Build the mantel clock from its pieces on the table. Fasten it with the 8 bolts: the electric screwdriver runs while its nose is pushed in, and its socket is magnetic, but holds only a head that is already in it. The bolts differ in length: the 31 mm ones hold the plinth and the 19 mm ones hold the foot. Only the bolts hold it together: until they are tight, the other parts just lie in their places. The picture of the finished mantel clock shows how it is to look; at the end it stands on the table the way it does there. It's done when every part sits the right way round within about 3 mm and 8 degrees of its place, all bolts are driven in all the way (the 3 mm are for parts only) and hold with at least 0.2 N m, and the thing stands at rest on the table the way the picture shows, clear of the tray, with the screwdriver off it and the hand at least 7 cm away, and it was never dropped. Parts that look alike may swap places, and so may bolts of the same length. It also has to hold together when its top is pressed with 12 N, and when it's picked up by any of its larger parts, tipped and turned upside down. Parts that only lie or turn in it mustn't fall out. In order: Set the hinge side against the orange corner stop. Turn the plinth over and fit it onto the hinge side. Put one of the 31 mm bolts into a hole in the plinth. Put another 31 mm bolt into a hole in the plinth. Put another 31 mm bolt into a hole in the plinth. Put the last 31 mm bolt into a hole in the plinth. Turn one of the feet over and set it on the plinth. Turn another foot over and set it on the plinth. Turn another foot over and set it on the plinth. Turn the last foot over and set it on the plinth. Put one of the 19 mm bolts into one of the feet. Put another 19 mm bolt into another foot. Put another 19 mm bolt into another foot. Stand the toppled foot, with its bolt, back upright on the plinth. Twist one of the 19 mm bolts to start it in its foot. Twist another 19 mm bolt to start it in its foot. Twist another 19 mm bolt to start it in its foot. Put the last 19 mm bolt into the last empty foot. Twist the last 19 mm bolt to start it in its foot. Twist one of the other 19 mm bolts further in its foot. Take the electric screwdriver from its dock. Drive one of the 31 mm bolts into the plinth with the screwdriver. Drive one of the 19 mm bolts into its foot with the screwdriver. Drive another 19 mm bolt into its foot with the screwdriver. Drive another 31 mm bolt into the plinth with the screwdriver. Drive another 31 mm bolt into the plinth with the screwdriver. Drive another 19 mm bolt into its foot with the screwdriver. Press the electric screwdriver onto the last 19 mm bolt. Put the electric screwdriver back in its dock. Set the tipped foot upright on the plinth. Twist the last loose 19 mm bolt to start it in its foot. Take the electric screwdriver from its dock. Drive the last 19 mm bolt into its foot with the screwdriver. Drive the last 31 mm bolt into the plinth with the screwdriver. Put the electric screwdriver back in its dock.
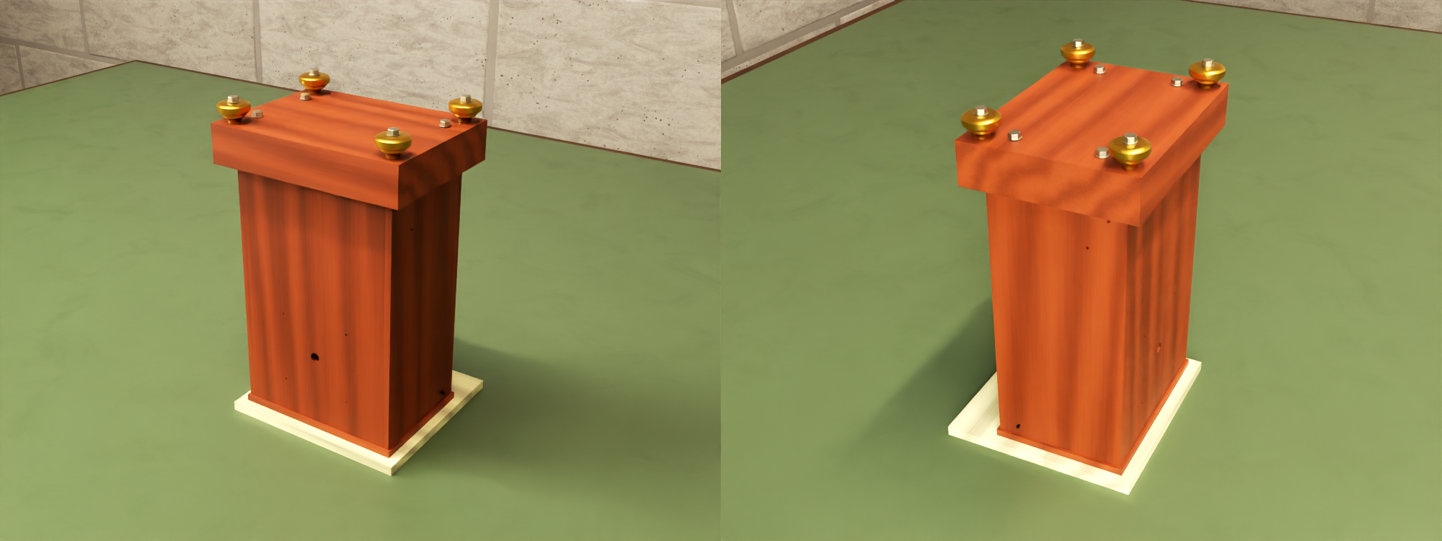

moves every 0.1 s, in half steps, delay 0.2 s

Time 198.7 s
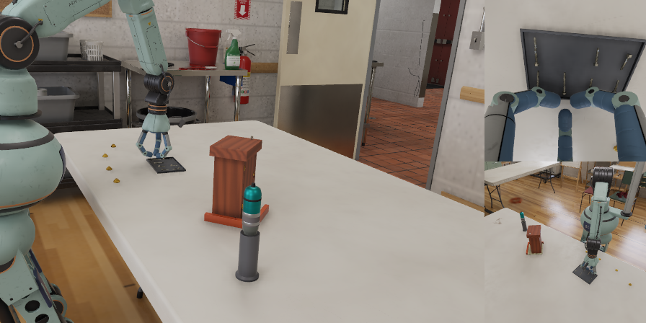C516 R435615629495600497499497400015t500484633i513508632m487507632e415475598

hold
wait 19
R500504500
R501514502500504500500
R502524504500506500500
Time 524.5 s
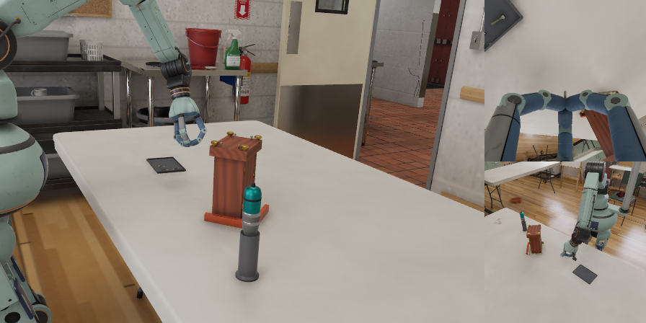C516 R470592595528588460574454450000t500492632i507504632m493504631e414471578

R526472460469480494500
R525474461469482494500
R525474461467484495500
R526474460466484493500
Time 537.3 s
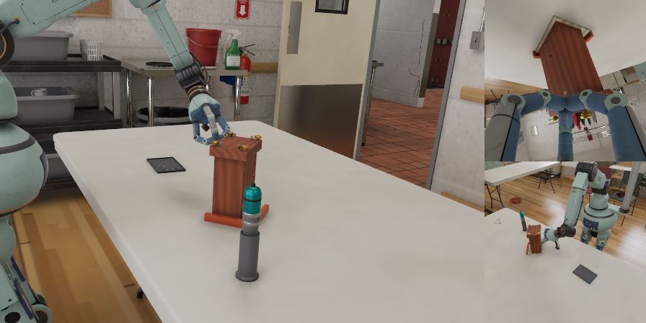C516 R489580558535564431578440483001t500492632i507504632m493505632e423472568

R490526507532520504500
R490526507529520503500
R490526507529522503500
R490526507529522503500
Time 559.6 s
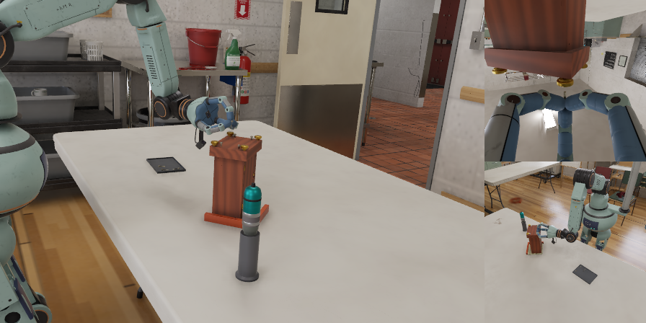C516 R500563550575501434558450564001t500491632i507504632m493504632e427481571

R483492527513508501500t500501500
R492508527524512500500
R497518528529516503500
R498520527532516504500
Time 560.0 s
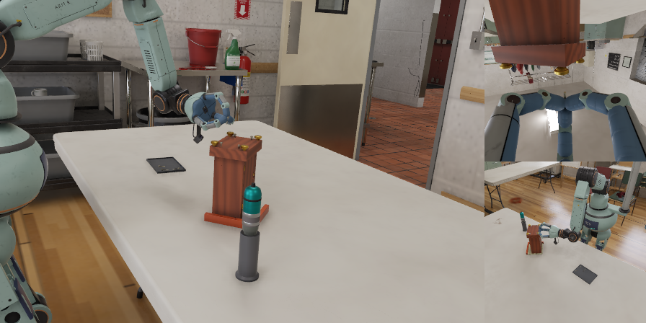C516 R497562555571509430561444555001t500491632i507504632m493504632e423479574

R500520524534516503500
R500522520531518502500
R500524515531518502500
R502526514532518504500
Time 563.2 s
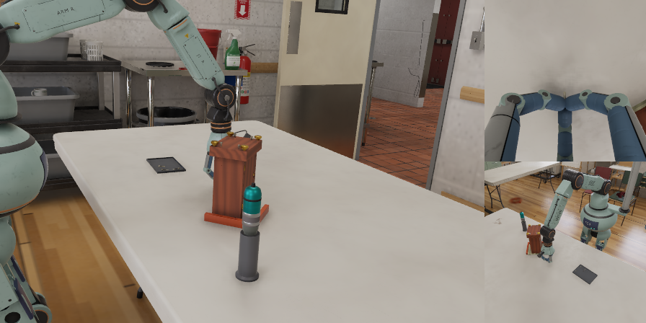C516 R494616581507600503503502400000t500492632i507504632m493504632e438487557

R497526499
R497514499
R499508498
Rt500501500
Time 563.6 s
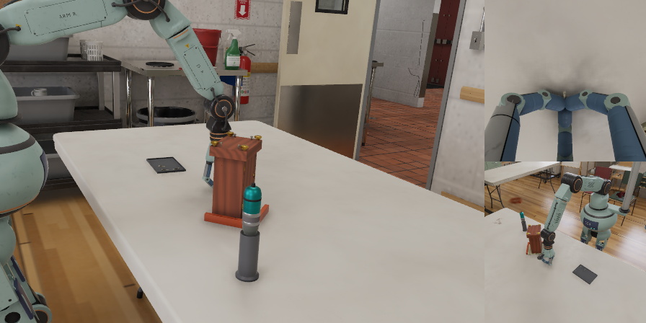C516 R494621581508600505500505400000t500491632i507504632m493504632e439491557

hold
hold
hold
hold
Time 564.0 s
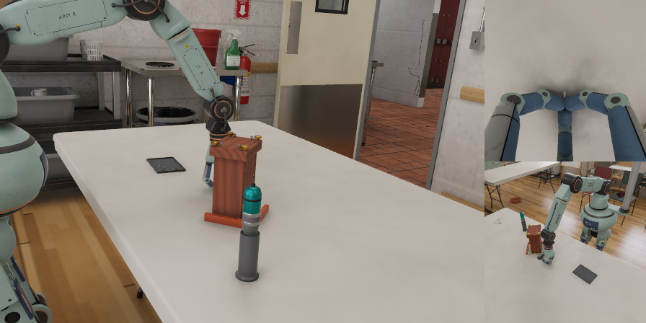C516 R494621581508600505500505400000t500491632i507504632m493504632e440491556

Rt500501500i499500500m501500500
Rt500499500i501500500m499500500
Rt500497500i503501500m497501500
hold
Ri502501500m498501500
hold
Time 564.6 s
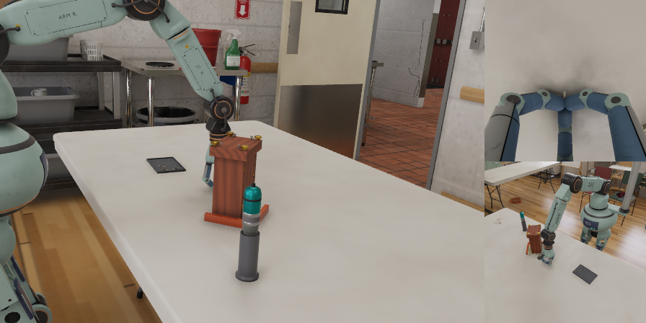C516 R494621581508600505500505400003t500490632i509504632m492504632e440491556

hold
Rt500497500i503503500m496503501
R500498500t500496500m495504501
Rm495504501
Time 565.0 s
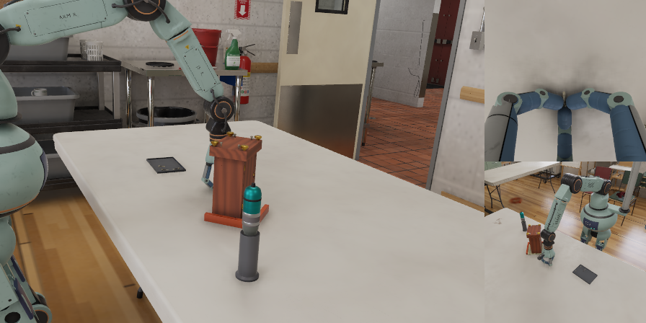C516 R494621581508600505500505400006t500488632i510505632m491504631e440491557

R500494500i502501500
R500490500m499501501
R500486500
R500484500m501499500
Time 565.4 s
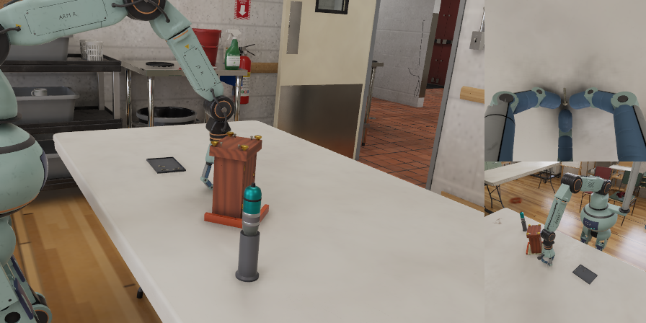C516 R494620581508600505500505400015t500485632i513508632m486508632e439490556

R500482500
R502482499
R502490499
R500498500
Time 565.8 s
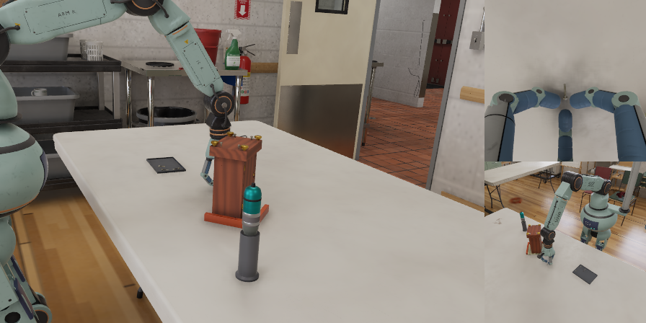C516 R494617581508600505500505400015t500484632i513508632m486508633e438487556

hold
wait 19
R501504502
R501518502500496500500
R501528502498494501500
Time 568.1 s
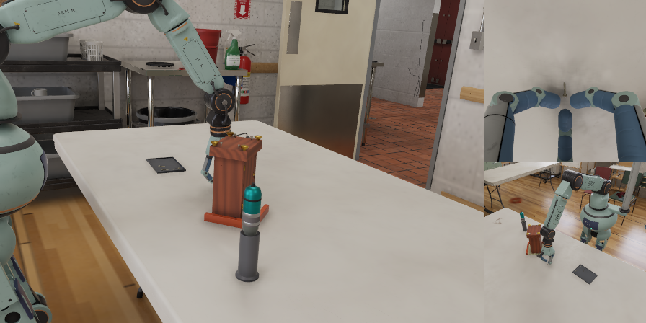C516 R494616581508600505500505400015t500484632i513508632m487508632e438487556

R502524499
R500516500500498500500
R500508500
R500504500
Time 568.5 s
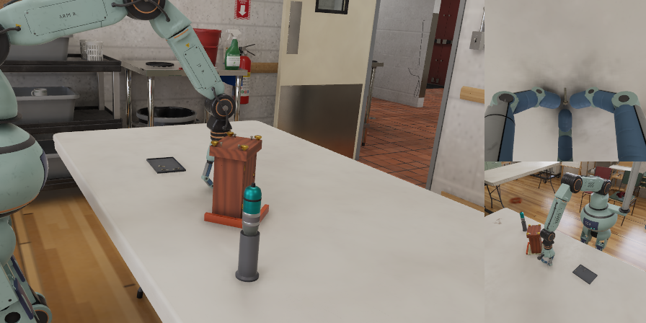C516 R494621581507600504503504400015t500484632i513508632m487508632e440491557

hold
hold
Rm499501502
R501500502
hold
Rm498501502
R502502499
Rt500505500i496498500m503498501
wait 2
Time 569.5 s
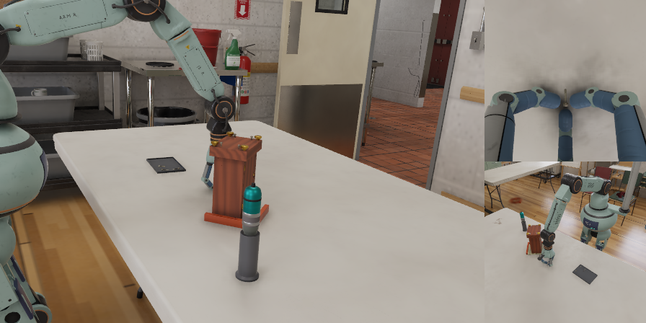C516 R494621581507600505504504400015t500484632i513508632m487507632e440491557

R501500502t500504500i496498500m504498500
Rt500504500i496498500m504498500
Rt500504500i496498500m504498500
Rt500499500i500499500m500500501
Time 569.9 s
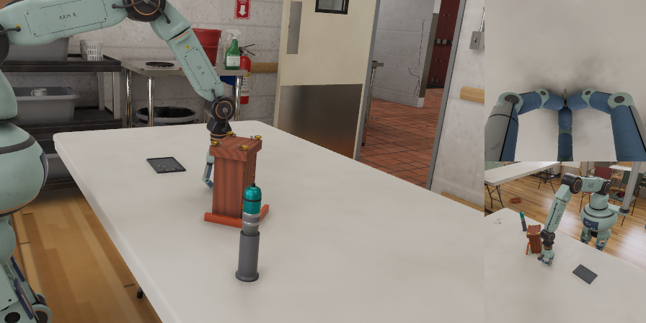C516 R494621582507600505504504400004t500490632i509505632m491505632e440491557

Rt500501499i498498498m502498498
Rt500502497i496498496m504497496
R500502500t500503498
Rt500504498i495498497m504498497
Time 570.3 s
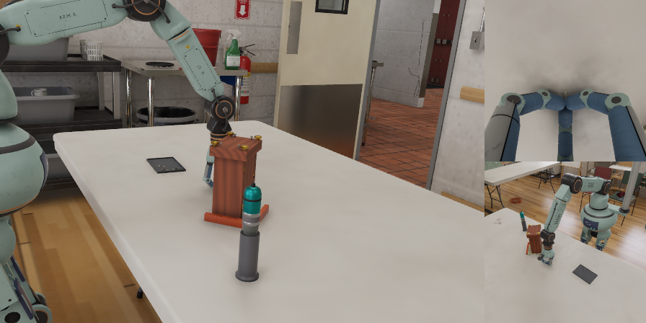C516 R494621582507600505504504400002t500491632i508504633m492504632e440491557

hold
Ri495497497m505498497
Rt500504498i494497496m506497496
Rt500504497
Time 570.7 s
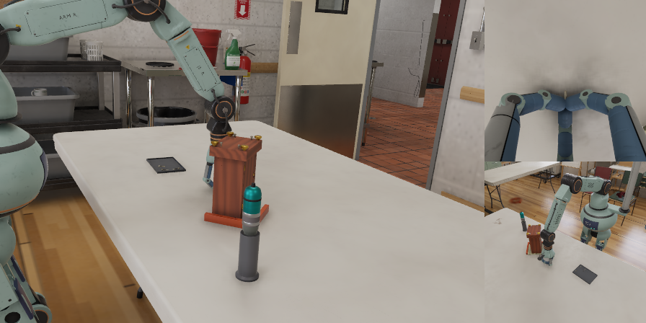C516 R494621582507600505504504400001t500492632i507504632m493504632e440491557

R500502500i494496495m506496496
hold
hold
hold
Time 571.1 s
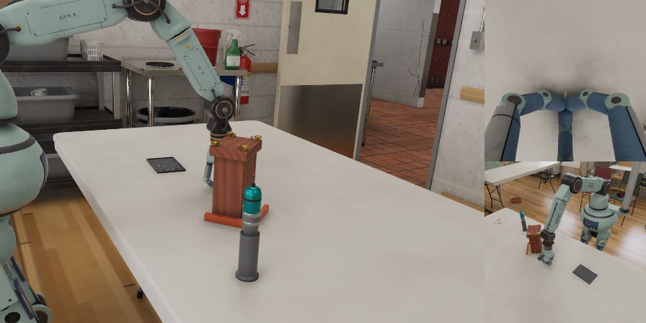C516 R494621582507600505504504400001t500492632i507504632m493504632e440491557

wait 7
R500500500
R500498500
R500494500
R500486500
R500482500
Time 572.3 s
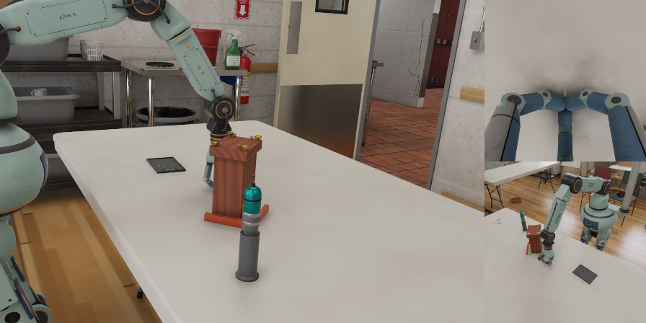C516 R494621582507600505504504400001t500492632i507504632m493504632e440491557

R500482500
R500482500i494497496
hold
hold
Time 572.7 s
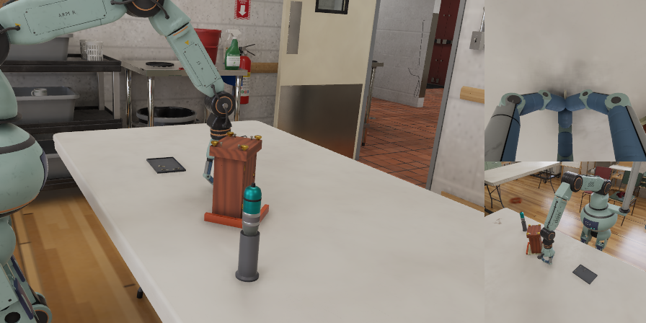C516 R494617582507600505504505400001t500492632i507504632m493504632e439488556

hold
R500500500
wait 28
R499492498497498499500
R501480497496492500500
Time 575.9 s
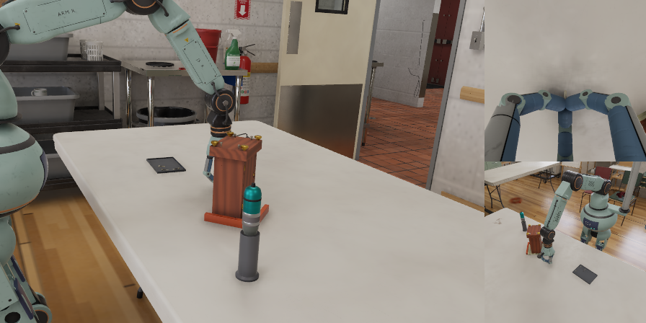C516 R494616582507600505504504400001t500492632i507504632m493504632e438487556

R504472494492486501500
R504470489486480502500
R501470487483474501500
R501468487481472502500
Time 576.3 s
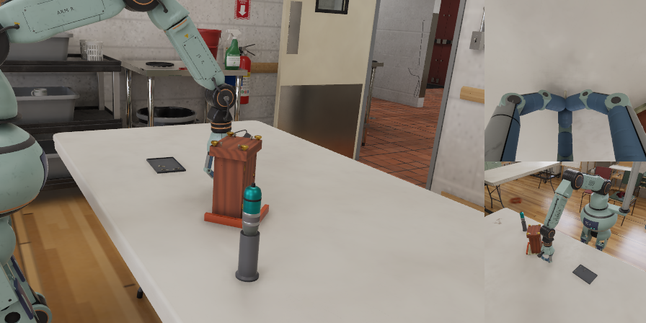C516 R495612580507600500511500401001t500492632i507504632m493504632e437484556

R501466487477472503500
R503466486477472501500
R504466485477474501500
R503466486475474502500
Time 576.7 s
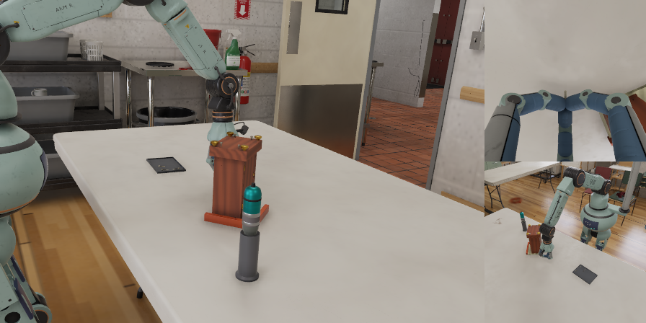C516 R495605577507599487532485407001t500492632i507504632m493504632e435481558

R503468486474474500500
R503470486474476500500
R503468486472476501500
R501468487472478501500
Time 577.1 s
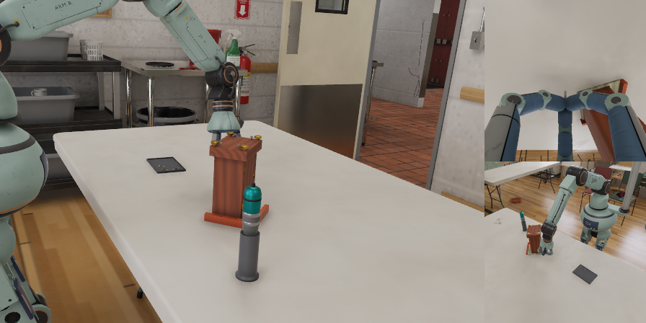C516 R496597573510595470550469419001t500492632i507504632m493504632e432479561

R501468487472478501500
R501470487472478501500
R503470486470480500500
R503472486470480500500
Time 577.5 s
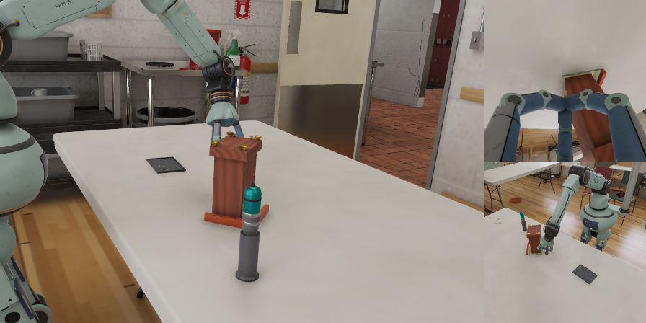C516 R496590569516587454563455437000t500492632i507504632m493504632e430478564

R503472488470480502500
R503472488470480500500
R501472487470482500500
R499472487470484500500
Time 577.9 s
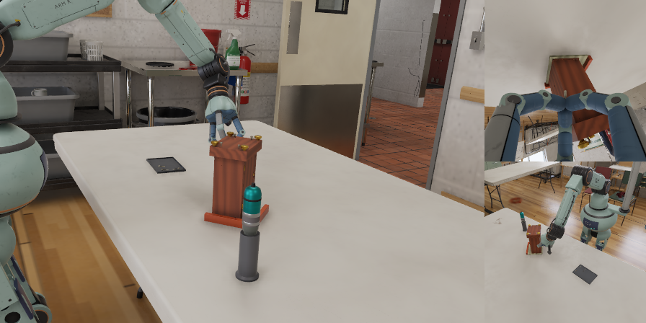C516 R497583566524575439572444459000t500492632i507504632m493504632e428479568

R499472487470484500500
R499472487467482499500
R501470487467482499500
R501472487467486499500
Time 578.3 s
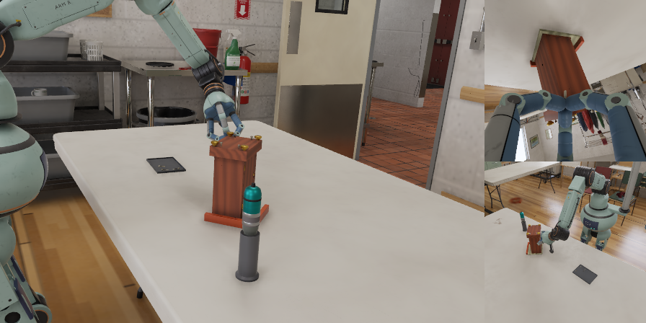C516 R497576562533560427576438483000t500492632i507504632m493504632e426479571

R501474487467486499500
R503474486467486499500
R502474484467486499500
R500476480465488500500
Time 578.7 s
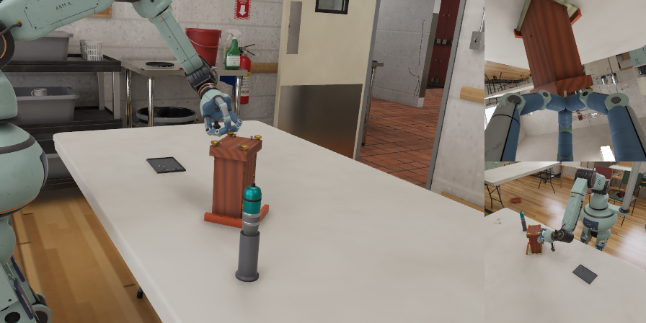C516 R498569559542540419577436508000t500492632i507504632m493504632e425481573

R502480480465490500500
R504484479468490501500
R503486477470490500500
R501486478474492500500
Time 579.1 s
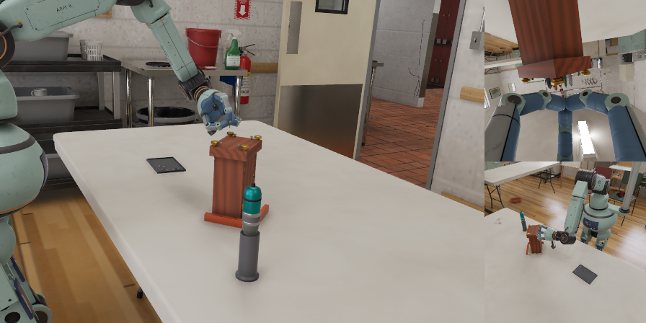C516 R499564555550519415575442531000t500492632i507504632m493504632e426484574

R501494482478494501500
R501506487485496500500
R499510494491498499500
hold
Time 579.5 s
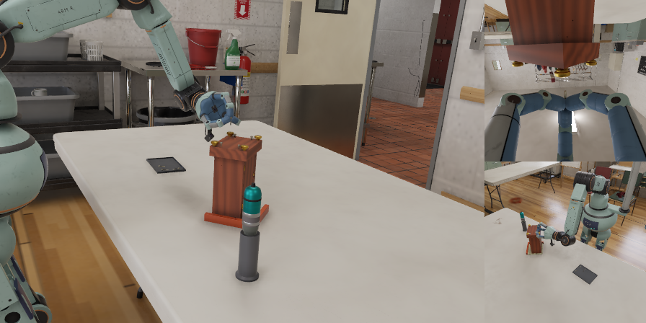C516 R499561550554504416573449545000t500492632i507504632m493504632e428486573

R500502500
hold
hold
hold
